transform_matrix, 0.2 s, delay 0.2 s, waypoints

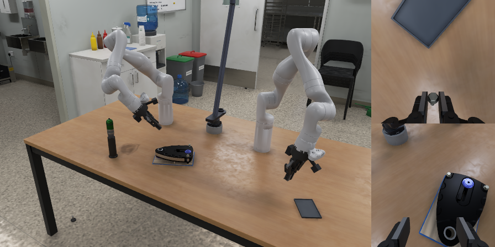R 419 -123 179, -51 41 -75, 63 78 0, 59. L 403 566 108, 2 -23 -97, 95 -31 9, 14. Camera 1561 783 844, -77 -49 -42, -54 84 0
right matrix: -0.585 0.627 -0.515 0.419 0.473 0.779 0.411 -0.123 0.659 -0.003 -0.753 0.179; gripper: 0.059
left matrix: 0.326 0.945 0.020 0.403 0.922 -0.313 -0.228 0.566 -0.209 0.092 -0.973 0.108; gripper: 0.014

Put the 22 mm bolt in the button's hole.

right matrix: -0.822 0.407 -0.398 0.474 0.370 0.913 0.170 -0.191 0.433 -0.007 -0.902 0.221
left matrix: 0.684 0.724 0.089 0.401 0.729 -0.672 -0.133 0.484 -0.037 0.155 -0.987 0.120; gripper: 0.010
